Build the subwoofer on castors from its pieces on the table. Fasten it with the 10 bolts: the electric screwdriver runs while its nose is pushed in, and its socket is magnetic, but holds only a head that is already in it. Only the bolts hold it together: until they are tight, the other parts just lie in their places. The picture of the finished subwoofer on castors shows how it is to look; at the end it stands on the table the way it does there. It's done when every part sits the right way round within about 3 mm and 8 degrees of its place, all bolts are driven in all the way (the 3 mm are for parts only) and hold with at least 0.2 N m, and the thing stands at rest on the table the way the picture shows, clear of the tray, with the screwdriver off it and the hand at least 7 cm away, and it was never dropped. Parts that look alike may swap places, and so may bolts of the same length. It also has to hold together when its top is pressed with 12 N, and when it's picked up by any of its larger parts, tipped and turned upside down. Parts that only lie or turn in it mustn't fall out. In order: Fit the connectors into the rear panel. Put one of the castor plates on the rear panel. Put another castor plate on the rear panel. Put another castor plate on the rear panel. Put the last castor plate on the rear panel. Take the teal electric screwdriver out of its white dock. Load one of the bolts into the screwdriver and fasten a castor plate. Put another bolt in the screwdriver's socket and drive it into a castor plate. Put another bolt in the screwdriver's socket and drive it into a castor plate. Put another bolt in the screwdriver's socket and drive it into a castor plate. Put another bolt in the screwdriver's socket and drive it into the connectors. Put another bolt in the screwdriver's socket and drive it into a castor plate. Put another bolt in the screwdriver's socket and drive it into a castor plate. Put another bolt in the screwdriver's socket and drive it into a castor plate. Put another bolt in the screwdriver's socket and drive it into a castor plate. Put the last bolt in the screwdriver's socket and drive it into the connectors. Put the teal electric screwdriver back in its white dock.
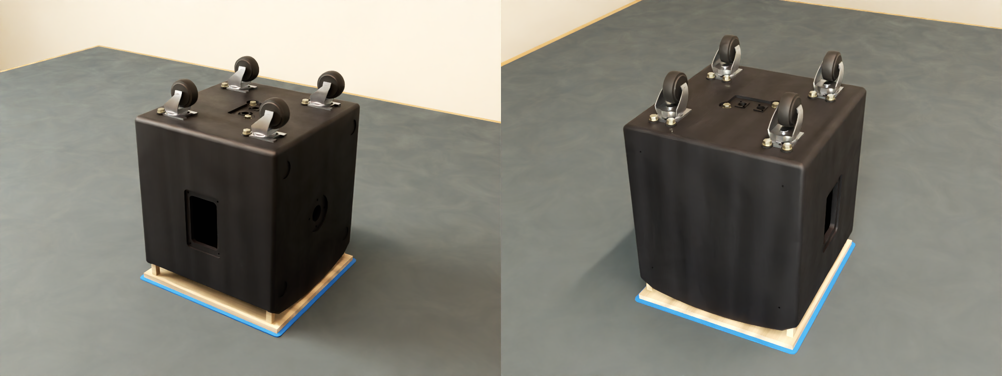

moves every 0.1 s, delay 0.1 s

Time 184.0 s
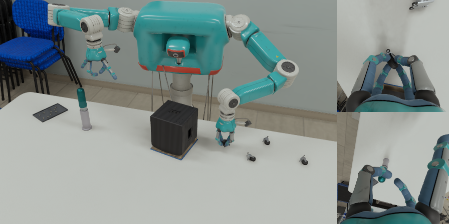C533 R426655566500600499443499418011t500488611i597500608m500513611r404500608e377607620 L559719534500600500556500417014t500514623i516500624m500487622r484500624e622656568

Lr517501491
Lr517501491
Li483501491m500513493r517501491
Li483501491r517501491
Li483501491r517501491
Li483501491r517501491
Li483501491r517501491
Li483501491r517501491
Li483501491r517501491
Li483501491r517501491
Li483501491r517501491
Li483501491r517501491
Li483501491r517501491
Li483501491r517501491
Li483501491r517501491
Li483501491r517501491
Li483501491r517501491
L500497500i483501491r517501491
L498492501500505500500i483502491r517502491
L494484503500512500500i483502491r517502491
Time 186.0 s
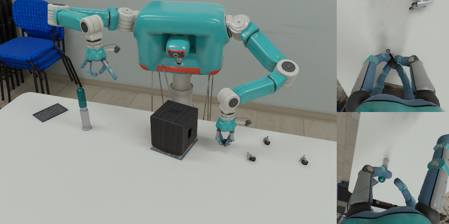C533 R426655566500600499443499418011t500488611i597500608m500513611r404500608e377607620 L559718534500600500554500416014t500514623i516500623m500487622r484500624e622655568

L488472507500522500500i483502491r517502491
L482462510500531500500i483502491r517502491
L479455511500536500500i483502491r517502491
L477454510500538500500i483502491r517502491
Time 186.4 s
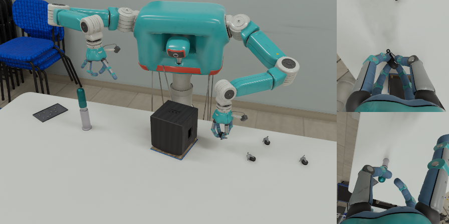C533 R426655566500600499443499418011t500488611i597500608m500513611r404500608e377607619 L553706536500600500522500402014t500514623i516500623m500487622r484500624e619648563

L477452510500539500500i483502491r517502491
L477450510501539500500i483502491r517502491
L478449511501540500500i483502491r517502491
L478450511500540500500i483502491r517502491
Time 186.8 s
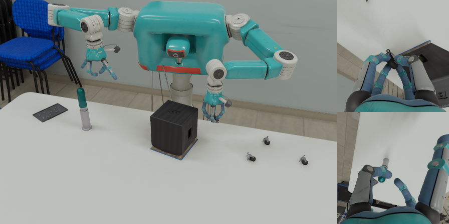C533 R426655566500600499442499418011t500488611i597500608m500513611r404500608e377607619 L543686540500600500464500407014t500514623i516500623m500487622r484500624e612637557

L479451512500539500500i483502491r517502491e481470490
L479454513500539500500i483502491r517502491e481463491
L475464514500539500500i483502491r517502491
L470477515501539500500i483502491r517502491e473476494
